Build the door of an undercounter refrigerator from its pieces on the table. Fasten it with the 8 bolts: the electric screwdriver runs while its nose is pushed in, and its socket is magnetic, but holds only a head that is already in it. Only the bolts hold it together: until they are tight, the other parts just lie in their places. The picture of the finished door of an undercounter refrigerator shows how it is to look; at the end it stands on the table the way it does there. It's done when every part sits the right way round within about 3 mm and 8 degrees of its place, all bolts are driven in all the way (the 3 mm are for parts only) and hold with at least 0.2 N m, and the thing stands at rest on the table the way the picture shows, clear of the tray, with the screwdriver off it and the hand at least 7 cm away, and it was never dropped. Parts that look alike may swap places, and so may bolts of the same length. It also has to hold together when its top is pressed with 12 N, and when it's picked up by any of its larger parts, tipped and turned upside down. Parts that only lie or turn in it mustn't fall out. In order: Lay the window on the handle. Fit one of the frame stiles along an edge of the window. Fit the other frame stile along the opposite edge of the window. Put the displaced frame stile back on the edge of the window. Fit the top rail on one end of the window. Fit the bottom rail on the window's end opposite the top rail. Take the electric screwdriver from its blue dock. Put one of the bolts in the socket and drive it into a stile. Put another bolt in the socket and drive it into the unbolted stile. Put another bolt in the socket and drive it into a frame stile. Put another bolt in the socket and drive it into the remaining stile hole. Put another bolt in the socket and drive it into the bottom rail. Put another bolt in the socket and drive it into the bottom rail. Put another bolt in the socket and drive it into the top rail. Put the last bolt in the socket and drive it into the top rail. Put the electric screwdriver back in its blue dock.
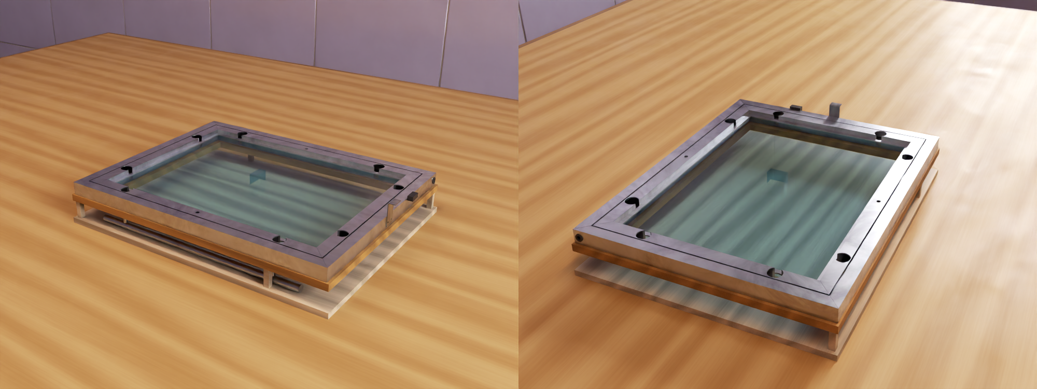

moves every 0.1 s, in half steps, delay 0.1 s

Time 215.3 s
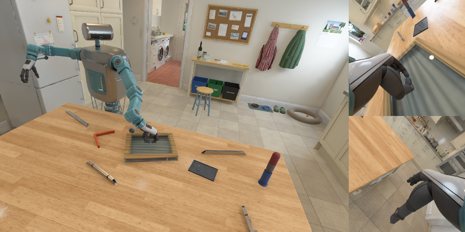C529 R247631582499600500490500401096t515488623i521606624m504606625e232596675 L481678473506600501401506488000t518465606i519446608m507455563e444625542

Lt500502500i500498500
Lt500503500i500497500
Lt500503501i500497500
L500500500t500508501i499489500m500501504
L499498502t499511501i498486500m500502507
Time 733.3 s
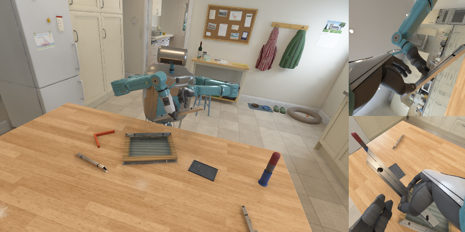C529 R516618466548573548507551414010t518529607i518563608m507545563e432599498 L524607476498539408553579532030t515475624i524431626m506431625e611602541

hold
Rt500508495
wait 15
Ri502491496
hold
hold
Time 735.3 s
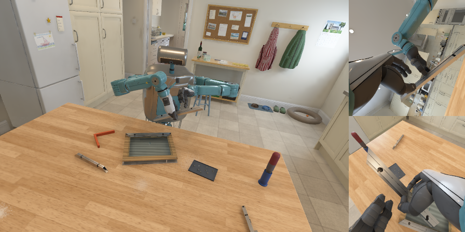C529 R516618466548573548507551414010t518529607i518563608m507545563e432599499 L524607476498539408553579532030t515475624i524431626m506431625e611602541

hold
Ri501490495
hold
hold
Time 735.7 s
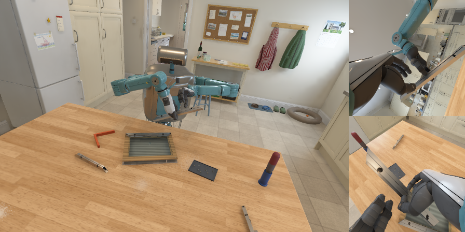C529 R516618466548573548507551414010t518529607i518563608m507545563e432599499 L524607476498539408553579532030t515475624i524431626m506431625e611602541

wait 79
R495506497496500503500 L507502503502498500500
R488514490495498507500 L515506508506498501500
R479528481490494512500 L530510512514496502500
R472540474484490514500 L546516513523494503500
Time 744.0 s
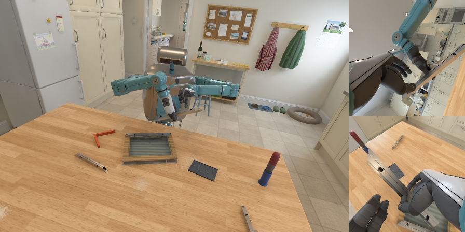C529 R513622464544577546506548412010t518529607i518563608m507545563e431600499 L528608477499544410552577537030t515475624i524431626m506431625e613602543

R463554467481488519500 L559522516527492504500e541486543
R458564460477486524500 L568528520531490506500
R455572456473484526500 L572530522535490507500
R455574456473484526500 L574530522535490507500
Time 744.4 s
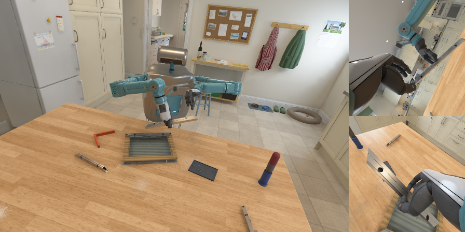C529 R505633456529588537508536407010t518529607i518563608m507545563e428603499 L539614481502560420547570554030t515475624i524431626m506431625e622600553

R453572456473486524500 L574530522535490505500e539486563
R452568459475486524500 L574530522535490505500
R452568459475486526500 L572530522535490505500
R454570458475486526500 L574534522535490505500
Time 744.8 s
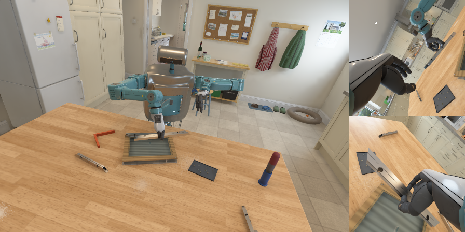C529 R495649447509597522514520403010t518529607i518563608m507545563e425608499 L555621487504578438539556573030t515475624i524431626m506431625e630599566

R461566465477488522500 L574532522535490505500
R468562476482490517500e486518504 L574528524535490505500
R480554485487494510500 L574528522535490505500
R489546492493496505500 L574530522535490505500
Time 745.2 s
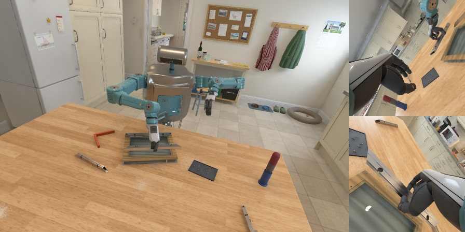C529 R486664439492600506520508402010t518529607i518563608m507545563e422613500 L573629494505593463531534589030t515475624i524431626m506431625e635600578

R495532497 L574534522535490505500
R498520498 L574532522535490505500e509502531
R500510500 L567530519533490505500
L559526516529492504500
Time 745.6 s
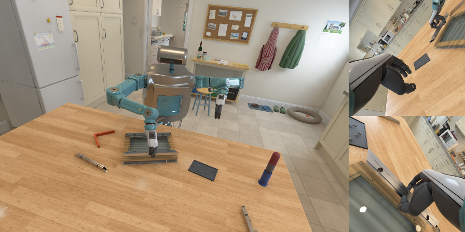C529 R485669439492600505521507402010t518529607i518563608m507545563e422615500 L588636499502599487523512597030t515475624i524431626m506431625e637601584

L544522514521494503500
L530512510512496502500
L513506504506498501500
hold
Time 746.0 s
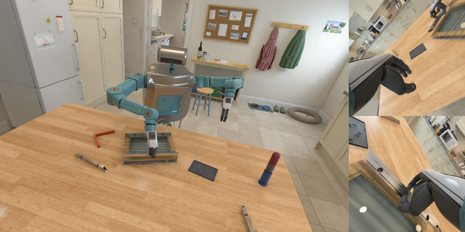C529 R485669439492600505521507402010t518529607i518563608m507545563e422615500 L595639502500600498520502598030t515475624i524431626m506431625e637602586

L500500500
hold
hold
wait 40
R500504500
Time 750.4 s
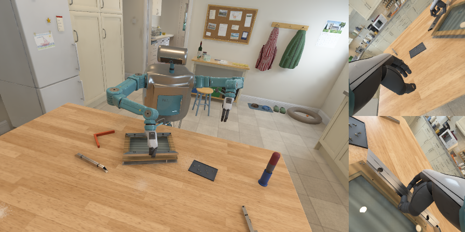C529 R485669439492600505521507402010t518529607i518563608m507545563e422615500 L595639502501600498520501598030t515475624i524431626m506431625e637602586

R498510500498500500500
R496520501
R496526503498500498500
R496528503497500496500
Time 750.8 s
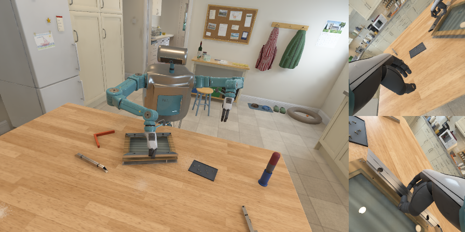C529 R485673439492600504521506402010t518529607i518563608m507545563e421617501 L595639502501600498520501598030t515475624i524431626m506431625e637602586

R496522503
R499516504
R501510504
R499504506502500502500
